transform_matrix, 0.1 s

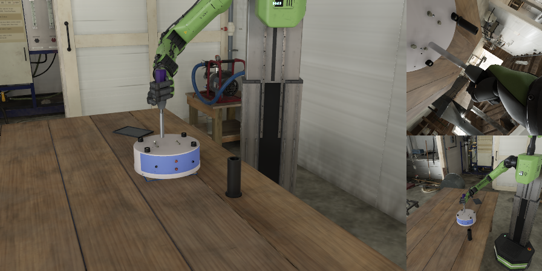R 541 -451 257, 79 -60 -15, 58 80 -15, 0, tips 35 65 102, 20 37 69, 5 37 68, -9 33 64. Base. Camera 1683 -237 508, -95 -4 -31, -4 100 -1
matrix: -0.211 0.582 0.785 0.541 -0.035 0.798 -0.601 -0.451 -0.977 -0.154 -0.148 0.257; gripper: 0.000; thumb: 0.035 0.065 0.102; index: 0.020 0.037 0.069; middle: 0.005 0.037 0.068; ring: -0.009 0.033 0.064
base: 0.000 0.000 0.000

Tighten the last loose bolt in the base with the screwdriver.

matrix: -0.218 0.582 0.784 0.540 -0.032 0.798 -0.601 -0.467 -0.976 -0.156 -0.155 0.258; thumb: 0.033 0.067 0.101; index: 0.021 0.044 0.056; middle: 0.006 0.045 0.056; ring: -0.009 0.041 0.051
